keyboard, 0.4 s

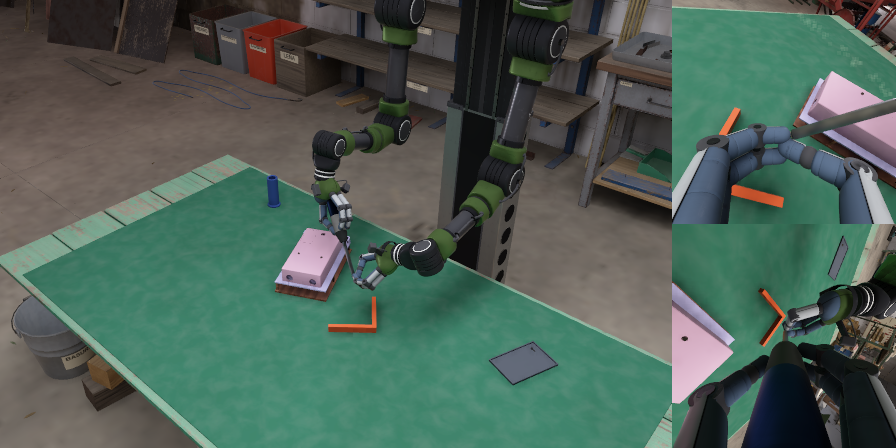R -5 1015 1527, 30 67 -68, 62 -68 -39, 26, tips 0 -21 144, 12 22 146, -12 21 146. L 38 1117 1421, -78 63 3, -12 -20 97, 0, tips 0 3 128, 12 -3 130, -12 -3 130. Base. Camera 1231, -1 55 84, 100 1 0

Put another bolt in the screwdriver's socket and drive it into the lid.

R> x15 L> a1 k2 q5 j6
